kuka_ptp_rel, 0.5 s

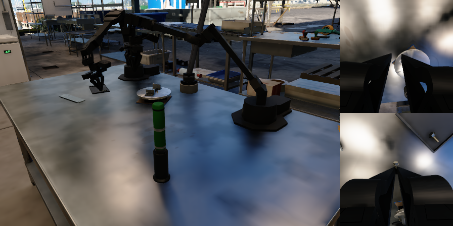R joints 25 18 102 16 64 -96, 400 -258 44, -16 20 -97, -91 -41 6, 3. L joints 56 41 33 0 106 41, 358 32 195, 0 0 -100, -26 -97 0, 17. Camera 915 945 438, -58 -71 -40, -77 64 -3

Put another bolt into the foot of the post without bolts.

R: PTP_REL {A1 1.11, A2 3.81, A3 -5.50, A4 6.57, A5 3.39, A6 17.96}
R: GRIP(0.0)
L: PTP_REL {A1 0.00, A2 0.04, A3 -0.08, A4 0.00, A5 0.06, A6 -0.01}
